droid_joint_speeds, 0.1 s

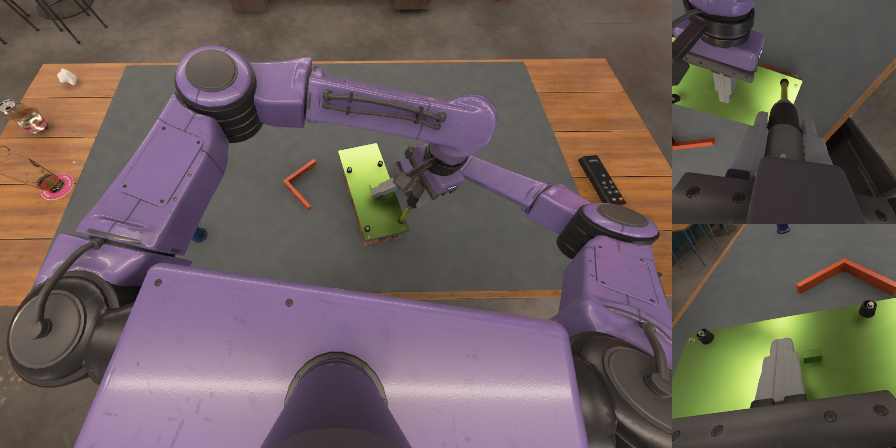R joints 65 38 83 75 125 73 -126, 462 -57 88, -33 81 -48, 92 38 0, 0. L joints 97 -5 83 85 -51 -100 60, 390 -138 233, 0 0 -100, -87 -50 0, 33. Torso joints 791. Base. Camera 104 8 721, 36 5 -93, 14 -99 0

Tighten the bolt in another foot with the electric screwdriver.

[0.00, 0.00, 0.00, 0.00, 0.00, 0.00, 0.00, 1.00, 0.05, 0.00, 0.02, 0.01, 0.05, -0.02, 0.01, 0.75, 0.000, 0.000, 0.000, 0.00]
